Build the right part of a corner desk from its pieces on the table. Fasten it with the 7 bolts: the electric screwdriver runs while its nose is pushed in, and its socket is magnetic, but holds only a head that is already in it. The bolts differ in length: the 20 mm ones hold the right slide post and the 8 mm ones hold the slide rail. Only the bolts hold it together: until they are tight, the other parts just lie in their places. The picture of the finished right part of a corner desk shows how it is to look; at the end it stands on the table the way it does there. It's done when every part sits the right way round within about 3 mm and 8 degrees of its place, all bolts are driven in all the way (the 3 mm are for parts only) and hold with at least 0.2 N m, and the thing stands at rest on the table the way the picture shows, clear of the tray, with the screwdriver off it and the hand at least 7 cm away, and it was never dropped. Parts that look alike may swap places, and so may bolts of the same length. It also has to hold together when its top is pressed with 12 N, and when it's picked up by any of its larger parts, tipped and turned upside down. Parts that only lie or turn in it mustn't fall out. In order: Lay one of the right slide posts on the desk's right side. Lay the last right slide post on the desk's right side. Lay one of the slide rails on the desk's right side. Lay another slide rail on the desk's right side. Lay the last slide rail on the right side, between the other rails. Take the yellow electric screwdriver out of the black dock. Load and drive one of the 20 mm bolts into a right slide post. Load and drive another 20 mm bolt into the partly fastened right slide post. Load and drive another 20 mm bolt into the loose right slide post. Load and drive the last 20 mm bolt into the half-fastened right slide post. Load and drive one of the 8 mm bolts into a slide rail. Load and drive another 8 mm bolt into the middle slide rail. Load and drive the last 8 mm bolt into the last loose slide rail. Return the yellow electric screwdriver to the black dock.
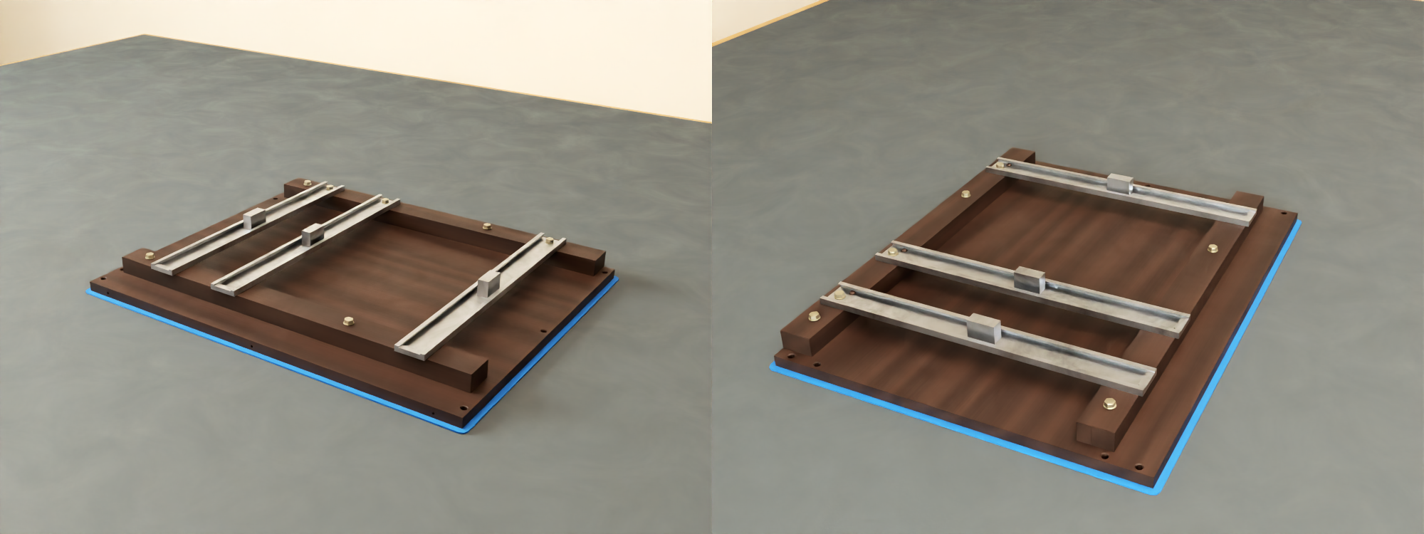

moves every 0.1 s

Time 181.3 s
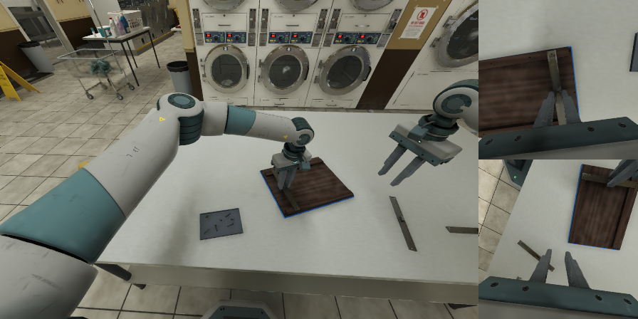C544 R617607340500600500470500595034e658554267 L542642359500600500405500470021e461552340

hold
hold
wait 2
R501500499500499500500 L499496499
R503501498500497500504 L499491499
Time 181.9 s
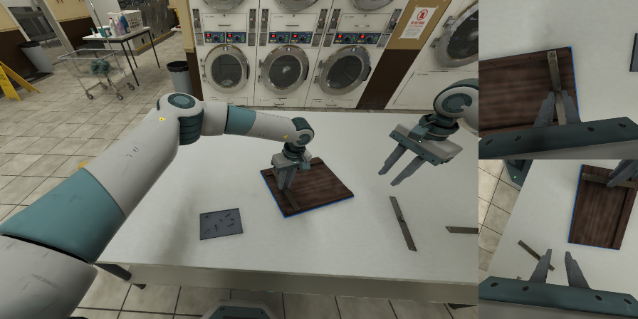C544 R617607340500600500470500595034e658554267 L542641359500600500405500470021e461552340

R508505494500492500500 L499482498
R514508490500485500504 L498473498
R520513486500478500500 L492467498
R526516484500472500504 L482464497
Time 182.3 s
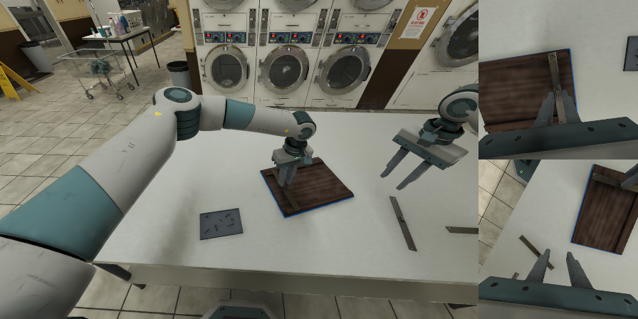C544 R621609338500600500457500590042e659554263 L542635359500600501405500470021e460547340

R530520482500469500500 L467467495
R532522482500467500504 L453470494
R533524482500466499500 L441475492
R533524482500466499503 L435478490
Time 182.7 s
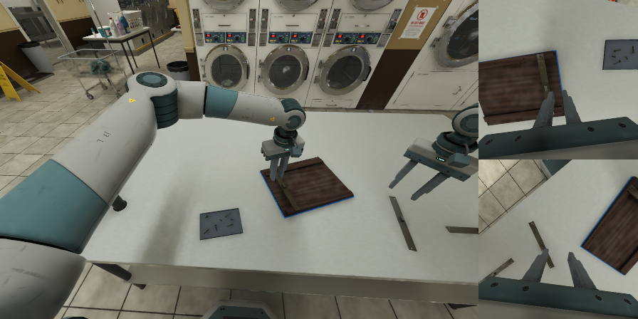C544 R631616333499600500429500570050e661555254 L530625357501600501405501470021e447540342

R533525482500467499500 L432480489
R532526482500468500500 L432481489e437483496
R528525484501472500500 L431481489
R521523488501478500500 L430480489
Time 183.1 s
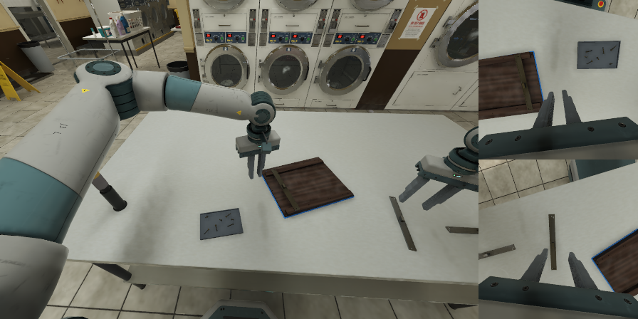C544 R642625328499600499409500541053e663555246 L509619354501600501405501470021e425535341

R513519492501485499500 L430480489
R507514496500492499505 L429481489499500501500
R503508497500496499500 L429481490e437489478
R501504498500499500496 L428482490
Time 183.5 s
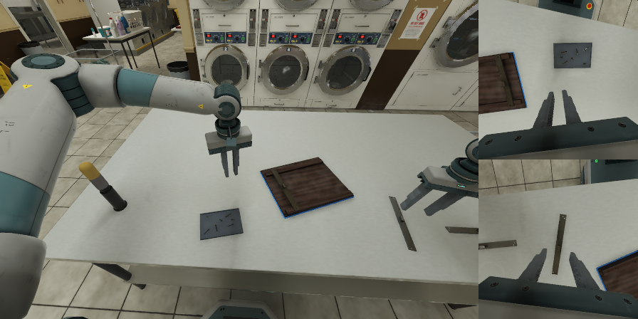C544 R645631326500600500404500529058e664555244 L487613351501600501405501470021e404531335

L431482490
L436484490
L448487492499500501500e457495476
R499499500 L461490493
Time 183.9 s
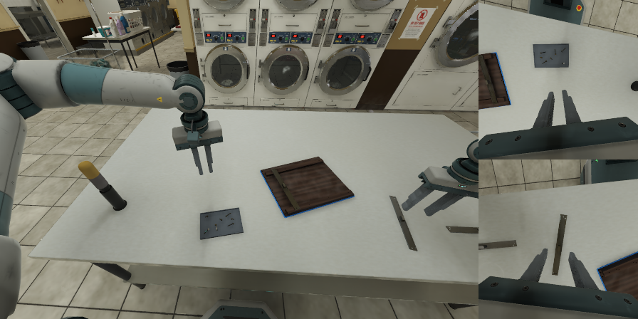C544 R646630326500600500404500529055e664555243 L467607348501600501405501470021e385528326

L476494495
L487496497
hold
hold
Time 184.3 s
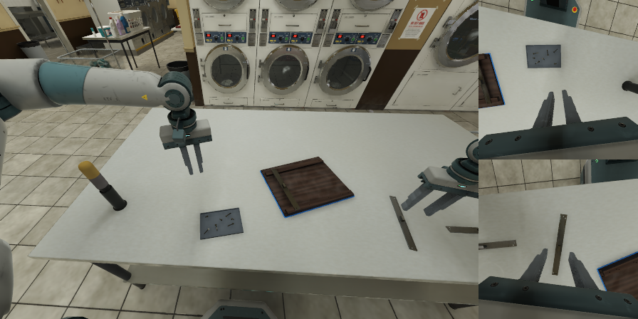C544 R646631326500600500404500529055e664555244 L461606347500600500405500470021e380527323

hold
hold
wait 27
R499500499500500500494
R498506499
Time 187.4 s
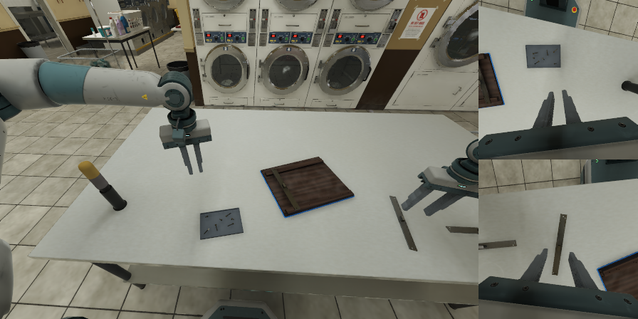C544 R646631326500600500404500529048e664555244 L461606347500600500405499470021e380527323

R497515499500499500494
R498525499
R499532499
R500533500
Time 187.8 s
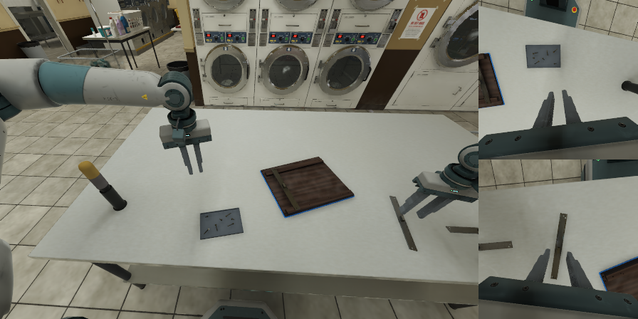C544 R645637326499600499404500528042e664556244 L461606347500600500405499470021e380527323

R499528500
R498520500e499503507
R498512500
hold
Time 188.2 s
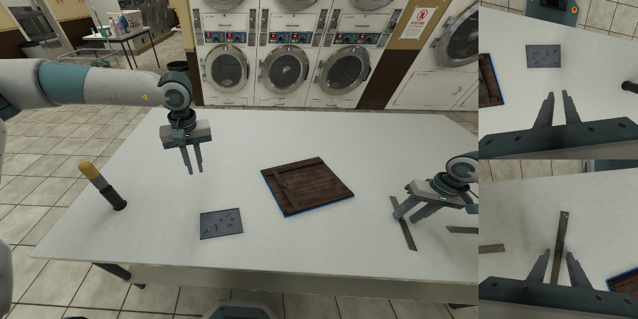C544 R645645327499600499404500528042e663558246 L461606347500600500405499470021e380527323

hold
R499499499
hold
hold
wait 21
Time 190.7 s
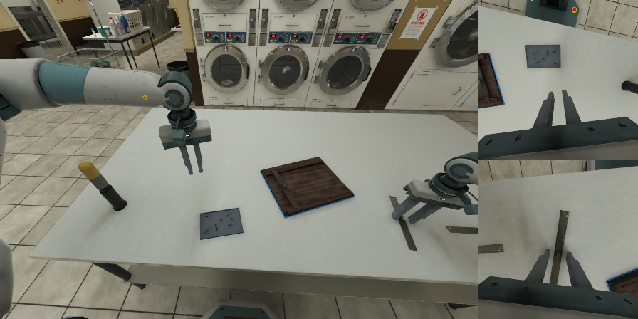C544 R645646327500600500404500528042e663558246 L461606347500600500405499470021e380527323

R499499499500500500460
R499499499500500500460
R499499499500500500471
hold
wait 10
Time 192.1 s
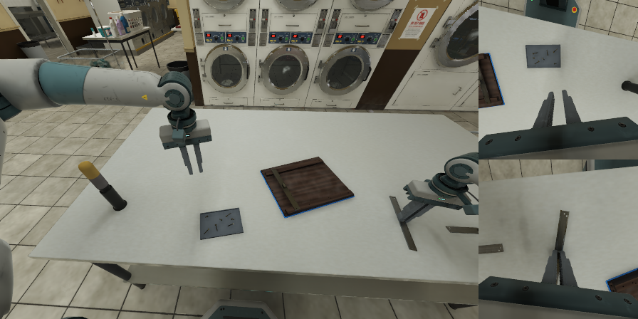C544 R645646327499600500404500528007e663558246 L461606347500600500405499470021e380527323

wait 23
R500496499
R500491499
R499483500
R497475502
